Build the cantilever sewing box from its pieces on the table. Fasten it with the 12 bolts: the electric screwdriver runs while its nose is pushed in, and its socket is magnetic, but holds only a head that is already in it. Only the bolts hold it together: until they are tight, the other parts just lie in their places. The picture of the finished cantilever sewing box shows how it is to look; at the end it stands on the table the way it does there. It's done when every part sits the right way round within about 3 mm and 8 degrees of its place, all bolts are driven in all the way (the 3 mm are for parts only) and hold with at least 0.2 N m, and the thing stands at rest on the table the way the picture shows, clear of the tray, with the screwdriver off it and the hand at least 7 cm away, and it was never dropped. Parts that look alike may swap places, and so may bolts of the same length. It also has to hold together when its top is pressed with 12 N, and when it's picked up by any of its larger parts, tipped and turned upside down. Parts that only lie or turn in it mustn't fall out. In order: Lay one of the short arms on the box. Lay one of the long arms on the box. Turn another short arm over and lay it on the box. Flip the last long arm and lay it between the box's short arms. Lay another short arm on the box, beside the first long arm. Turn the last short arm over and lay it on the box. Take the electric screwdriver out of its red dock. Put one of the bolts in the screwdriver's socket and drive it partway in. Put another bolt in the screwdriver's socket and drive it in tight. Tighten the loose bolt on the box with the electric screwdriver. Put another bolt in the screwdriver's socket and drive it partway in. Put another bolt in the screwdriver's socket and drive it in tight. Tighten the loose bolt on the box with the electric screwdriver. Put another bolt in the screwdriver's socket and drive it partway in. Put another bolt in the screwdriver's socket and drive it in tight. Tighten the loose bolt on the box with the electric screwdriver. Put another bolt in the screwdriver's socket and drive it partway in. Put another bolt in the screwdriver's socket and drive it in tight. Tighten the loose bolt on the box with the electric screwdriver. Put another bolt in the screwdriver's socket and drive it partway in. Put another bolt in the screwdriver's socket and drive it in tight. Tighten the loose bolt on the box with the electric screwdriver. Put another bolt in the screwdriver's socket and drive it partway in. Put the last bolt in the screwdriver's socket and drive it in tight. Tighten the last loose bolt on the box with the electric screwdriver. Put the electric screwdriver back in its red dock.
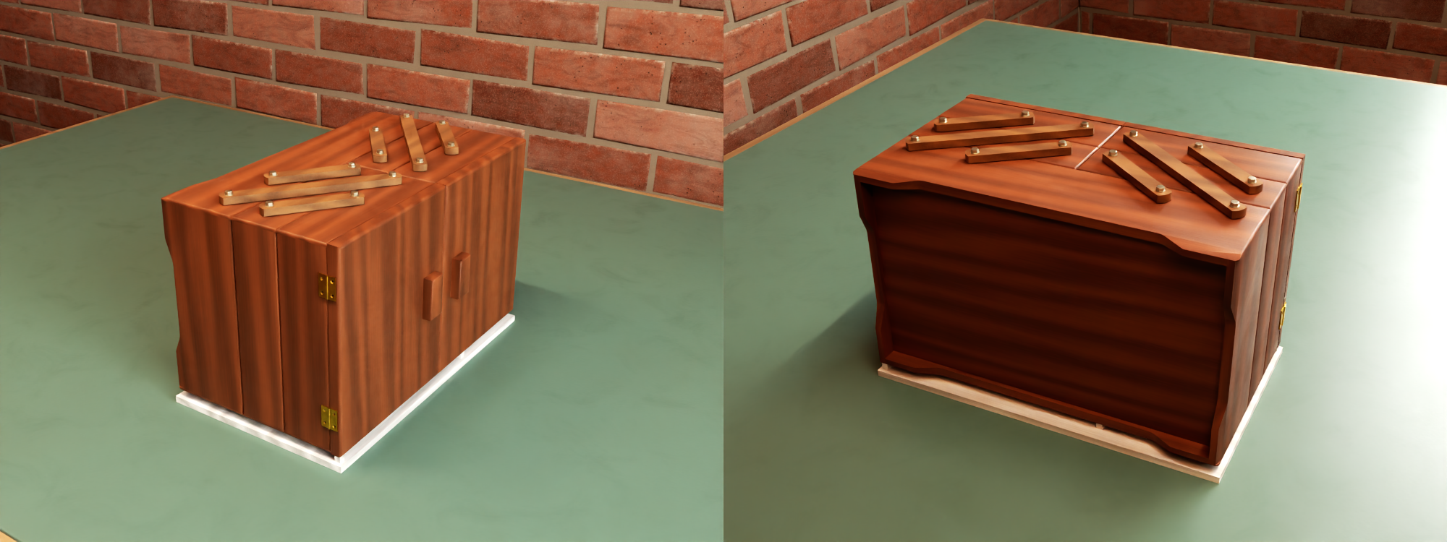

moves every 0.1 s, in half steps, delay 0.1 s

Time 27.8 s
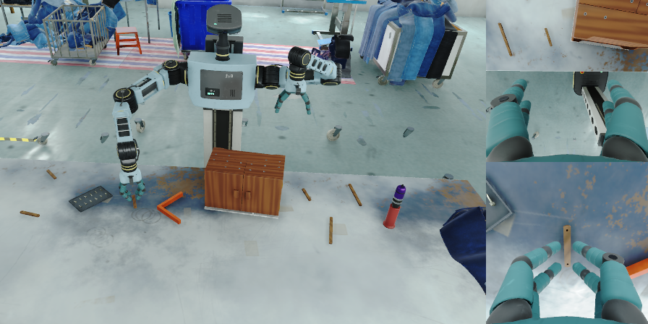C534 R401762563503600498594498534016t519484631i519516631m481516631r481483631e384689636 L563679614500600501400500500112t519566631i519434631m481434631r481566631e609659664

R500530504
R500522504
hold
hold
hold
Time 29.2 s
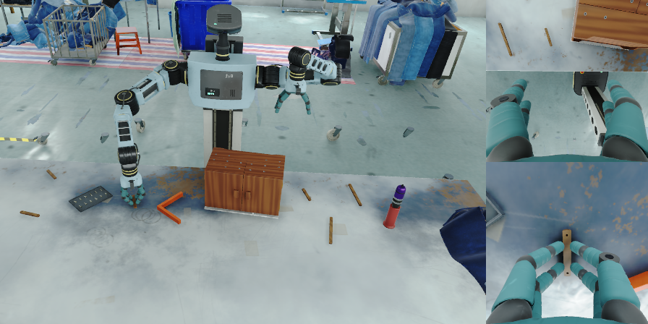C534 R401766563503600498594498535006t519489632i519512632m481511631r481490631e385691636 L563679614500600501400500500112t519566631i519434631m481434631r481566631e609659664

Rt500505498i500493497m500495498r500505498
Rt500508497i500489496m500493497r500507496
Rr500507496
Rm500494497r500507497
Rt500505498i500493497m500494497r500507497
Ri500491496m500493497r500508497
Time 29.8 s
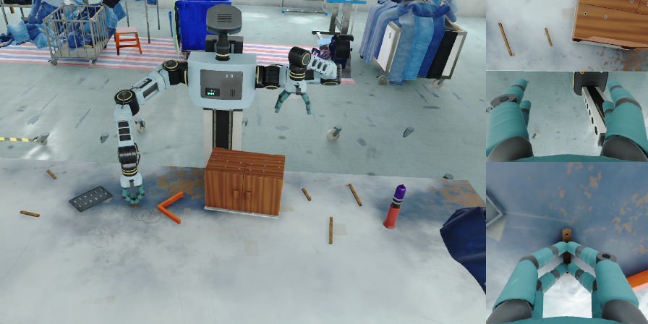C534 R401766563502600498594498535000t519494630i519506630m481506629r481494629e385691636 L563679614500600501400500500112t519566631i519434631m481434631r481566631e609659664

Rt500506497i500490495m500492496r500509496
Rt500507497i500489495m500491496r500510495
Ri500488494m500490495r500511495
Rt500508496i500487493m500488494r500512493
Rt500509496i500485493m500487494r500513493
Rt500510495i500484492m500486493r500515492
R500500502i500483491m500485492r500516492
R500498502t500511494i500482490m500484491r500517490
R500494502t500512494i500481489m500483490r500518490
R500490502t500513494i500480489m500482490r500519489
R500484502t500514493i500479488m500481489r500520488
R500480502t500514492i500478486m500479488r500521487
R500472502t500515492i500476486m500478487r500522487
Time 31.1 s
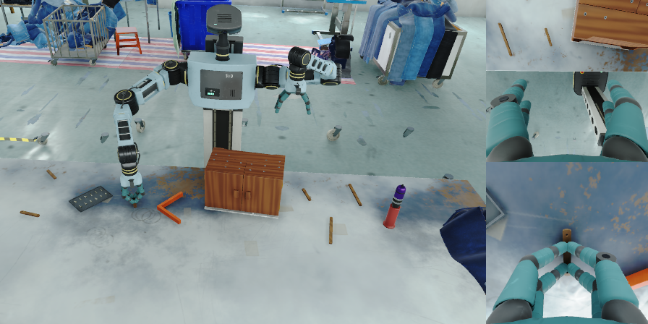C534 R401765563503600498594498535000t519494630i519506630m481506629r481494629e385690636 L563679614500600501400500500112t519566631i519434631m481434631r481566631e609659664

R500466504t500516491i500475484m500477486r500523485
R500470504m500476485r500524484
Rt500517490i500473482m500475484r500525483
Rm500474483r500526482
Rt500518489i500471480m500473482r500527481
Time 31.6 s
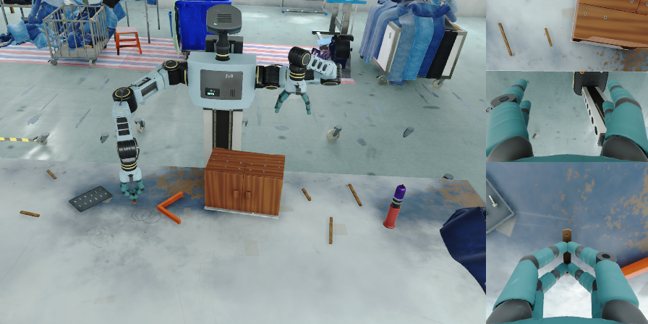C534 R401759563503600498594498535000t519494630i519506630m481506629r481494629e383688637 L563679614500600501400500500112t519566631i519434631m481434631r481566631e609659664

Rt500519488m500472481r500528480
Rt500520488i500470479r500529480
Rt500520487i500469477m500471479r500530478
Rt500521486i500468476m500470478r500531477
Rt500522486i500467475m500469477r500532476
Ri500466474m500468476r500532475
Rt500523485i500465473m500467475r500533474
R500498502t500524484i500465472m500466474r500534473
R508486503500498500500
R518468501500496500500
R530454502500494500500
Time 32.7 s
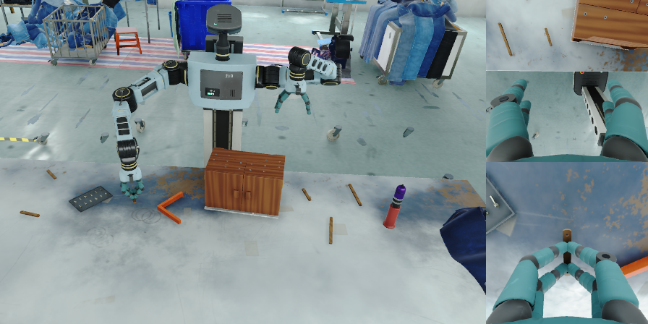C534 R402758563503600498594498535000t519494629i519506630m481506629r481494629e383688637 L563679614500600501400500500112t519566631i519434631m481434631r481566631e609659664

R536446503500492500500
R540442501500492498500
R540440501500492498500
R540440501500492500500
R540440505500492500500
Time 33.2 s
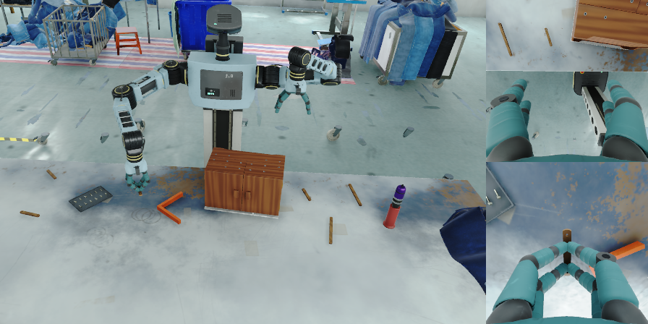C534 R409747563503600498592498540000t519495629i519506630m481506629r481494629e384684635 L563679614500600501400500500112t519566631i519434631m481434631r481566631e609659664

R538442505500492500500
R538444505500492500500
R536444505502492500500
R536442505502492500500
R536440503500494498500
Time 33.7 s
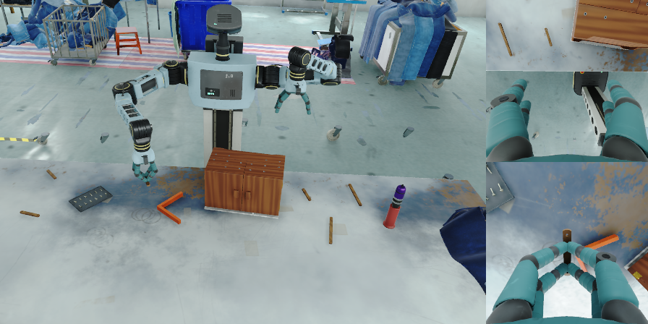C534 R417735564503600498589498546000t519495629i519506630m481506629r481494629e385680633 L563679614500600501400500500112t519566631i519434631m481434631r481566631e609659664

R536440503500494498500
R538442503500492500500
R542442501500490500500
R550440502500490500500
R558440505500490500500
